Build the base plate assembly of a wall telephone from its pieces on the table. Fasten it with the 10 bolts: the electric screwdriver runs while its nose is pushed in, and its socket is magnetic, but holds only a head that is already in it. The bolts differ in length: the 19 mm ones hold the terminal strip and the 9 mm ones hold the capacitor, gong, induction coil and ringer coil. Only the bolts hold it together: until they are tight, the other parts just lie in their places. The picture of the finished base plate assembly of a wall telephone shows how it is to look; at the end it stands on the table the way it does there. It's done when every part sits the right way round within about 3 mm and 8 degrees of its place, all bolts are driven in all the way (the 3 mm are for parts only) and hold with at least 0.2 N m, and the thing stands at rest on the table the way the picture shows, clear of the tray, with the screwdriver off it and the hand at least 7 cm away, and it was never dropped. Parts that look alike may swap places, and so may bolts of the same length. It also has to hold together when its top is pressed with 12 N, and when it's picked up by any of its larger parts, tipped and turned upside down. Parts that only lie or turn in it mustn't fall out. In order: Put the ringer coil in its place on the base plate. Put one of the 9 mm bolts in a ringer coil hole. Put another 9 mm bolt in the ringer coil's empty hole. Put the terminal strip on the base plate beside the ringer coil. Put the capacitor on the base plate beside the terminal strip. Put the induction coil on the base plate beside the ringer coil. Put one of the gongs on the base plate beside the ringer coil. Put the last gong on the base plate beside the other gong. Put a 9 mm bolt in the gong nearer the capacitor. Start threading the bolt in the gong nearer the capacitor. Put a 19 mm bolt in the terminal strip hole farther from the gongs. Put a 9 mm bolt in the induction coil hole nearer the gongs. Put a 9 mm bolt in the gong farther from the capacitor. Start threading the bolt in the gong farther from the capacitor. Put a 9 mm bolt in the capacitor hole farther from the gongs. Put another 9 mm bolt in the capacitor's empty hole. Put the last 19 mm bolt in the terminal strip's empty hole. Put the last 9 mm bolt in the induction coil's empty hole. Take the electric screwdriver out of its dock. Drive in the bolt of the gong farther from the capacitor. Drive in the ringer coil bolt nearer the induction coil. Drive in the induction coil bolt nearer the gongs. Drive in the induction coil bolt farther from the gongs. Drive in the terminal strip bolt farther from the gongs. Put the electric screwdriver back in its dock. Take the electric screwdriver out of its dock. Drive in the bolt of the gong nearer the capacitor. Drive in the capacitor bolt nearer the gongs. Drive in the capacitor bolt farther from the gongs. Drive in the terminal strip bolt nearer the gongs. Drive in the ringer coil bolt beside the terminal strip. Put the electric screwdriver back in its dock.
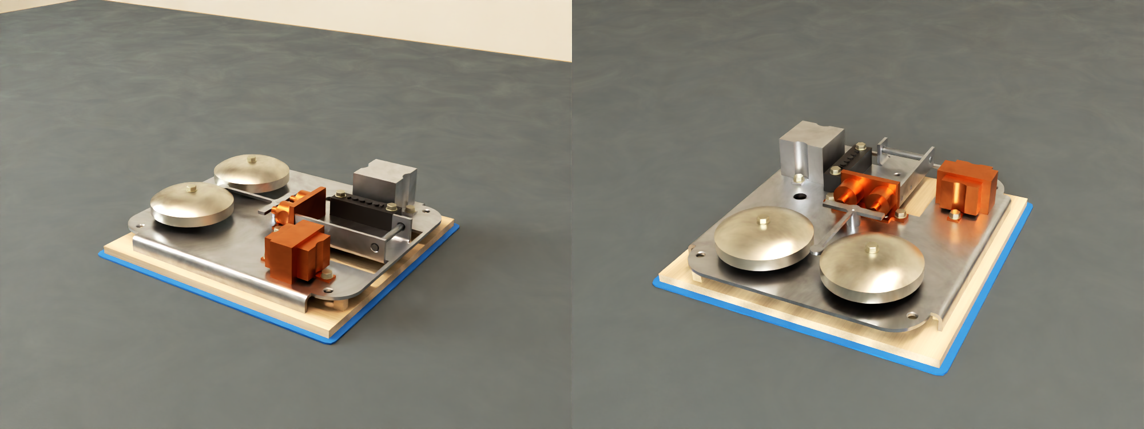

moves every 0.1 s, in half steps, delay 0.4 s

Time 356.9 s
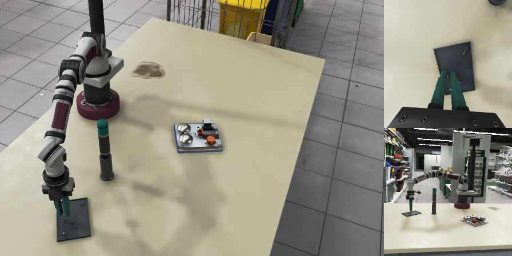C540 R421763452499600502600501497011

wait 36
R500502500
R502506499
R501510497
R501510497
R501508497
R501506497
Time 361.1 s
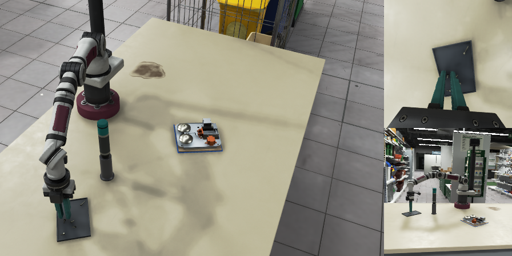C540 R422764451499600501600501497011

R500504500
R500502500
hold
R500502500500498500489
hold
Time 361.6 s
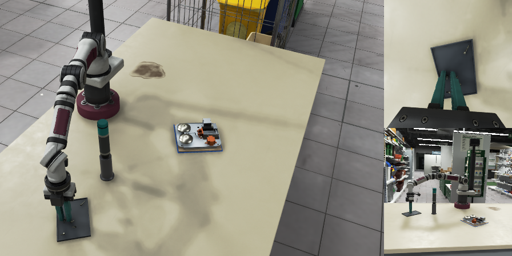C540 R422767451499600501600501497011

R500502500500500500500
hold
hold
hold
hold
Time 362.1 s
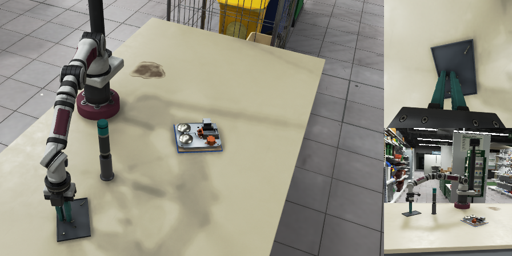C540 R422767451499600501600501498007

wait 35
R500496500
R500482500
R500466500
R498448501
R506434508504500498500
R528426529512502497500
R549430551522504495500
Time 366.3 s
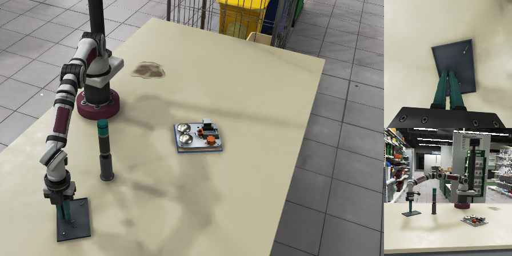C540 R422764451499600501600501497006

R565444567527506492500
R575460576532506493500
R581474578532504493500
R581484580532502493500
R579488585534502494500
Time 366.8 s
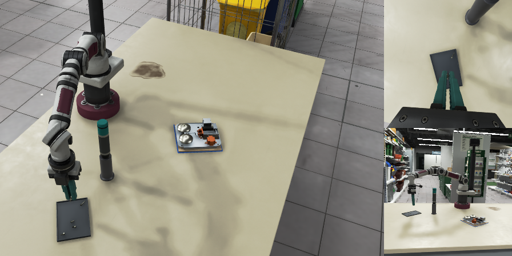C540 R429746458502599510600499495006

R579488585535502495500
R579488583533502496500
R580488581532502494500
R580488581532502493500
R580490581532502493500
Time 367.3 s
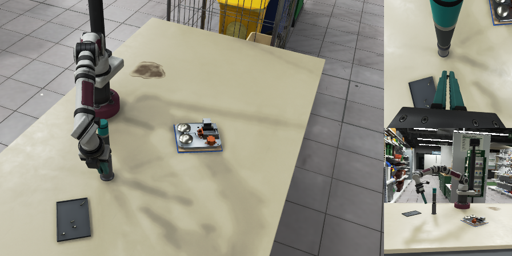C540 R451740480508592538600495491006

R581490580531502495500
R581492580531502495500
R580490583532502493500
R579490585532502493500
R576492582532502493500
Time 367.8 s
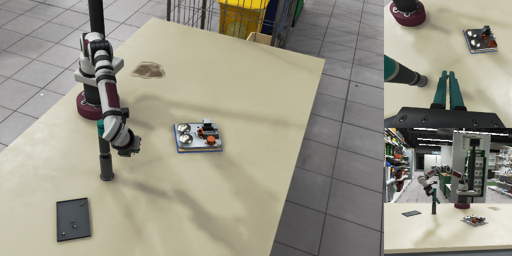C540 R472737502512578562599494489006

R572494579534502494500
R571498580537504495500
R572506578537504495500
R569522572537506495500
R561538563535506495500
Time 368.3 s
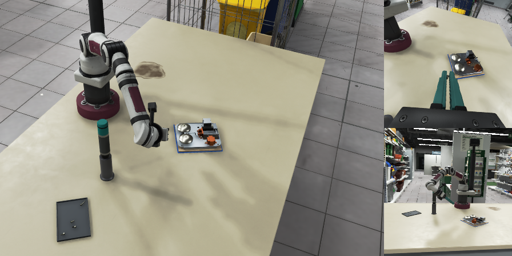C540 R493734524516556581599493486006

R543556547525506498500
R525566531514504498500
R511562515506502499500
R503552503
R500538500
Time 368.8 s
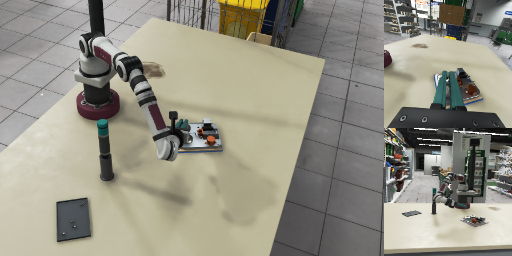C540 R511740543520527594598495481006

R500526500
hold
R500504500
hold
hold
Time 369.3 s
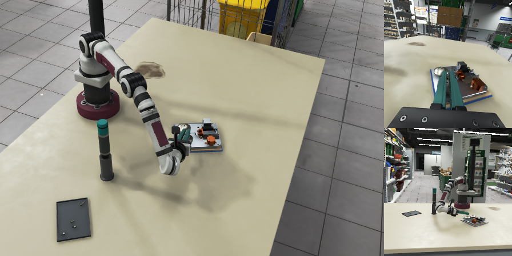C540 R513754546521522595598495479006

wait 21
R502500499501500502500
R502500499502500504500
R501502497
R501504497
R499504498
R500504500
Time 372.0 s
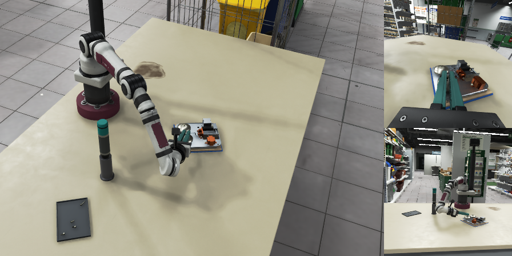C540 R513755546521522595598496479006

R500504500
hold
R500502500
R500504500
R498504501
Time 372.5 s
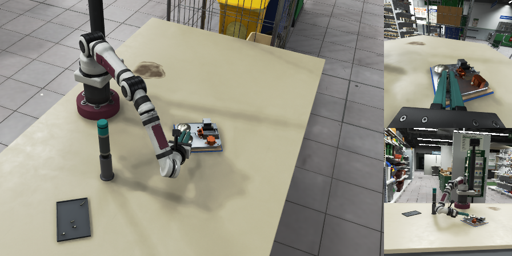C540 R513756546521522595598497479006

hold
hold
R502502499
hold
hold
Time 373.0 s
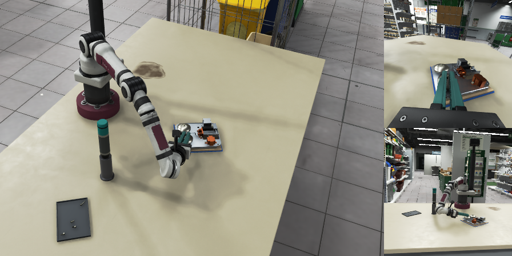C540 R513756546521522595598497479006

hold
hold
hold
hold
hold
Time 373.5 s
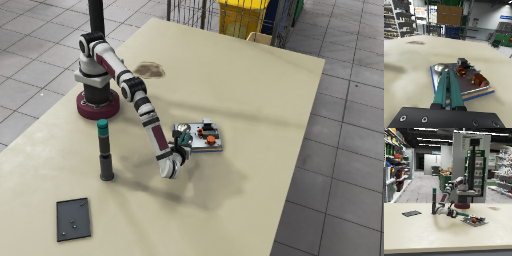C540 R513757546521522595598497479006

hold
R501500502
hold
R498502501
hold
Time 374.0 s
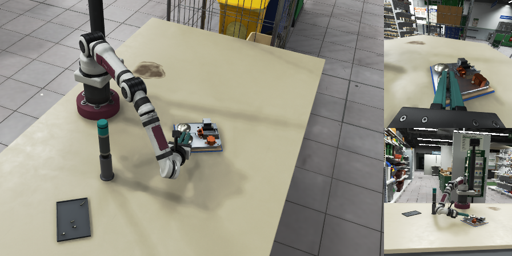C540 R513757546521522595598497479006

hold
R500502500
hold
hold
hold
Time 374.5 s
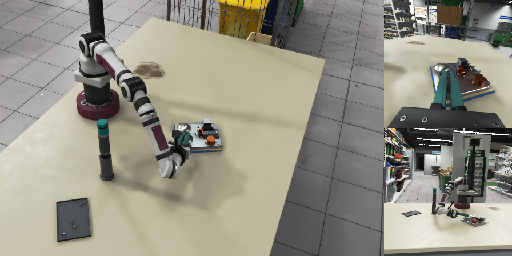C540 R513757546521522595598497479006

hold
hold
hold
hold
hold
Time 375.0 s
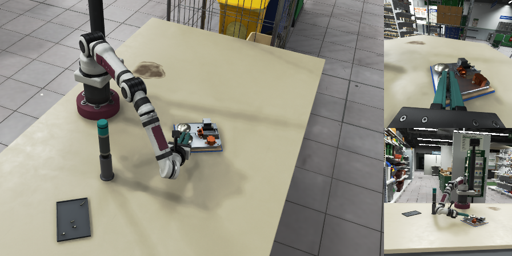C540 R513757546521522595598497479006

hold
hold
hold
hold
hold
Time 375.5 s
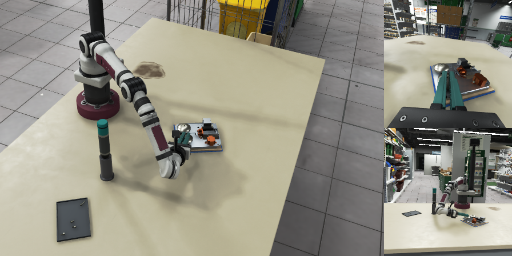C540 R513757546521522595598497479006

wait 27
R500502500500500500515
R500502500500500500505
hold
hold
R499498498
R498490486
R497474477
R498452481
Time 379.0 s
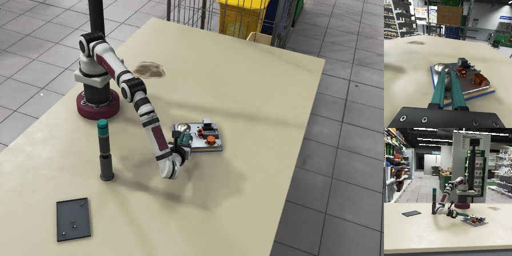C540 R513757546521522595598497479011

R501436487496498500500
R498434496486492498500
R497442503476486495505
R495460509470482496500
R494476511468480497500
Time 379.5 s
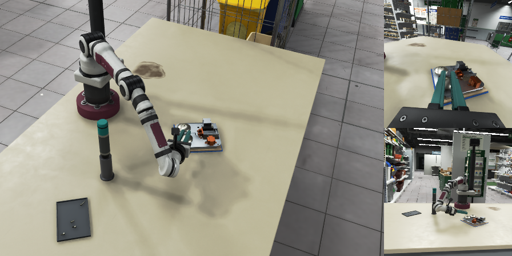C540 R512749542521523595598497479011

R496488511468482497500
R497496508466482498500
R499502507466482498500
R500504504466484498500
R500504504465486496500
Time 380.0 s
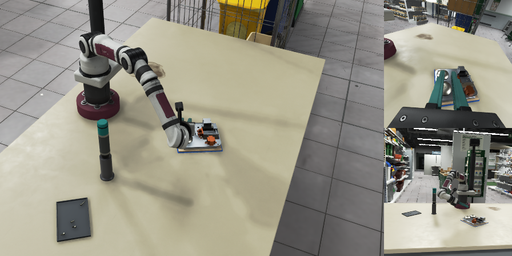C540 R512738543511543590599490493016

R502504504465486496500
R501504502466486498500
R500504500466488498500
R500502500464488498500
R500498500464486498500
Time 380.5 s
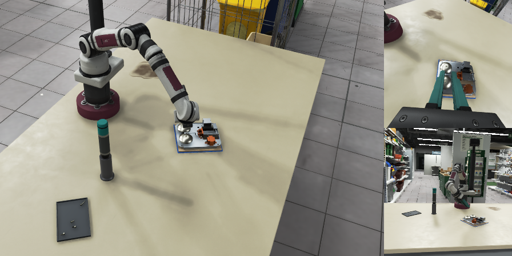C540 R511739545500572569598488513016

R499498498465486496500
R499498498465486496500
R502500499465486496500
R504504500467484495500
R504512498469482494500
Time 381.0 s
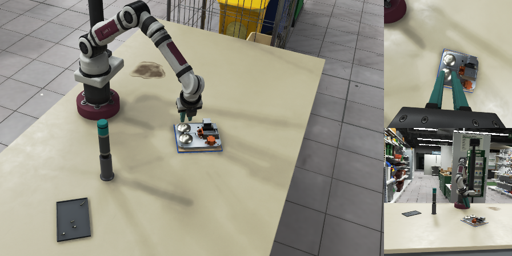C540 R511739545495591542595492529016

R504522498473482492500
R504538500478482494500
R503550501483486497500
R501552497
R501546497497498499500
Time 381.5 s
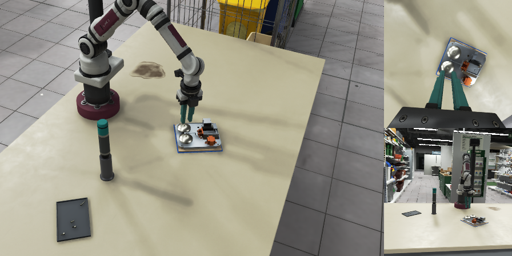C540 R512741544496599511590498544016

R502536499
R501524502
hold
hold
hold
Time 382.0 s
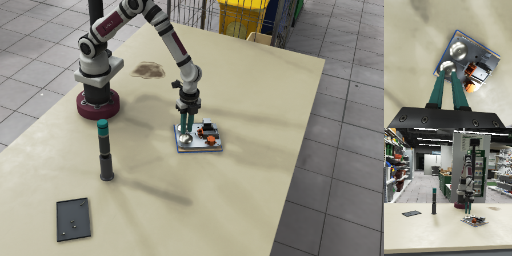C540 R513754544498600501585501552016

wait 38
R500502500
R500504500
R500506500
R500508500
R500508500500496500500
R500504500500474500500
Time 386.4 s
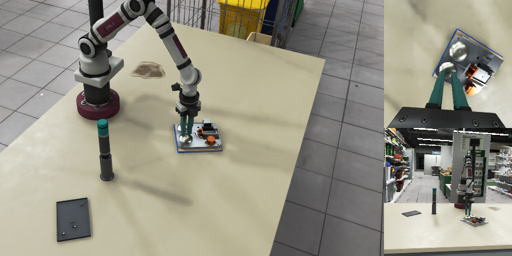C540 R513756544498600500586501552016

R500502500500446500500
R500500500500420500500
R500500500500402500500
R501500502500396500500
R501500502500394500500
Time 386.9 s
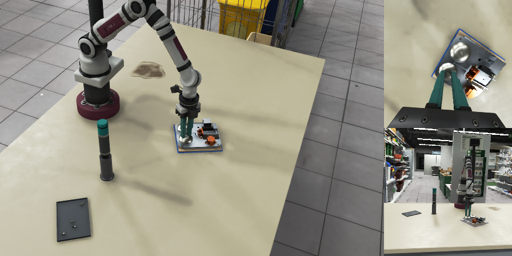C540 R513758544498600500581501559016

R500500500500394500500
R499500498500394500500
R499500498500394500500
R500500500500394500500
R500500500498394501500
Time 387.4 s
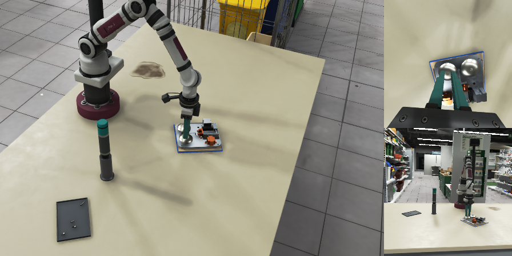C540 R513758545499600499504501600016

R501500497498394501500
R502500499500394500500
R500500500500394500500
R500500500500394500500
R500500500500396500500
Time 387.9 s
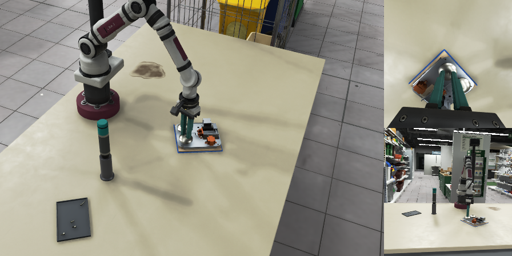C540 R513758545500600499417501556016

R500500500500412500500
R500498500500432500500
R500498500500462500500
R500500500
hold
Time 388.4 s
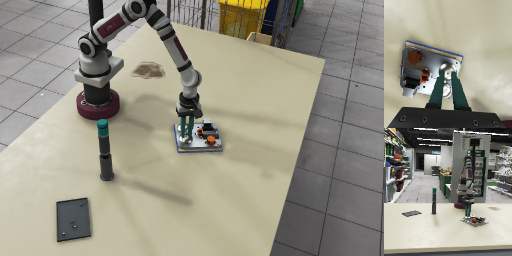C540 R513758545501600499408501460016

R500500500500500500484
hold
hold
hold
hold
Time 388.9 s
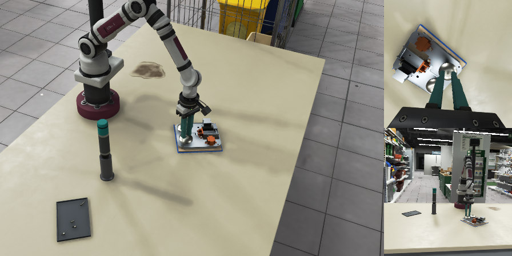C540 R513758545501600499426501433016

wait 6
R500502500
R500502500500506500500
R500502500500528500500
R500502500500554500500
R500502500500580500500
R500502500500596500500
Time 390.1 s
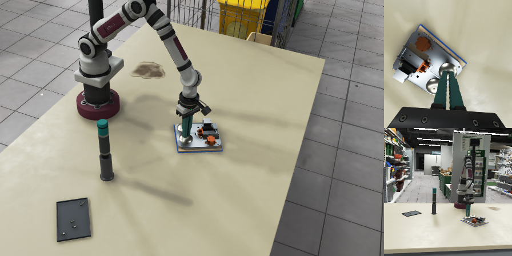C540 R513758545501600499425501434005

R500502500500602500500
R500502500500604500500
R500502500500604500500
R500502500500602500500
R500502500500602500500
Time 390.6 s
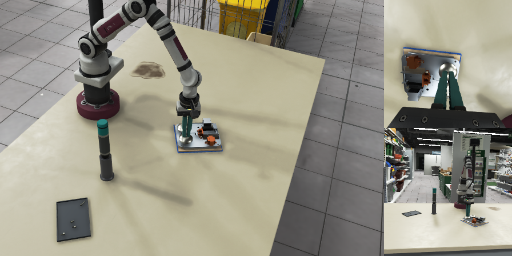C540 R513758545501600499400501494005

R500502500500604500500
R500502500500604500500
R501502502500604500500
R501504502500604500500
R500504500500602500500
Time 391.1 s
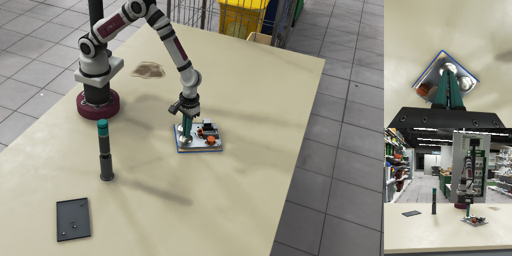C540 R513758544499600499439501579005

R500504500501602497500
R500504500501604497500
R502504499500604500500
R502504499500604500500
R502502499500602500500
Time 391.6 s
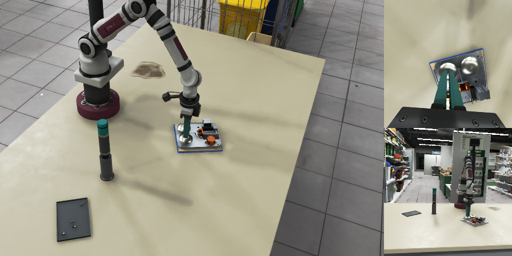C540 R513758544498600499532501595005

R502502499501602497500
R502502499499604498500
R502502499500604500500
R500504500499604498500
R500504500499604498500
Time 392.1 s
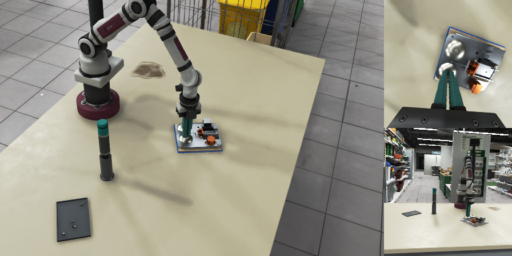C540 R513758544498600501596502527005

R500504500500602500500
R500504500500602500500
R500504500499604498500
R500504500499604498500
R500504500500604500500
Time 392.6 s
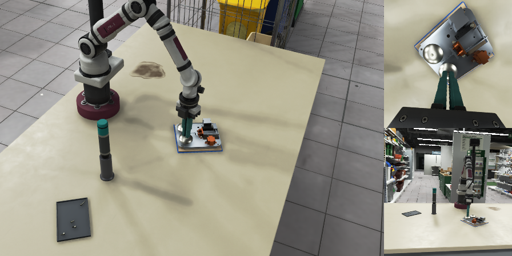C540 R513758544500600501576501434005

R500504500500600500500
R497504499499584498500
R497502499499564498500
R500500500500534500500
R500498500
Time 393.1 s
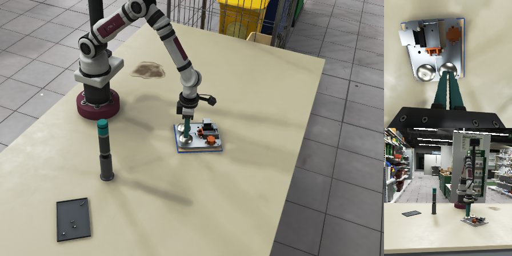C540 R513758545501600501488501401005

R500498500500502500500
hold
hold
hold
hold
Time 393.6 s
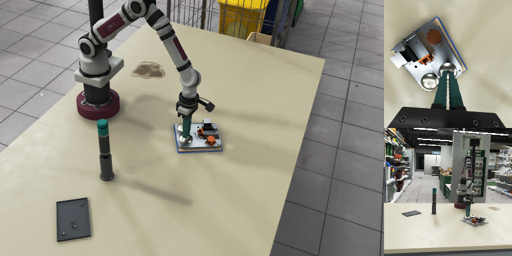C540 R513758545502600500452501412005

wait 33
R500498500500500500514
R500498500500500500510
hold
R500498500
R500498500
R500488500
R500474500
R499456498
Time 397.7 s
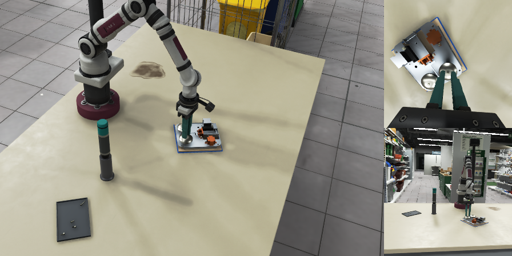C540 R513758545502600501452501412015

R497442493498496501500
R487438480499486503500
R476442467498474505504
R467458455499466507500
R462474445499464507500
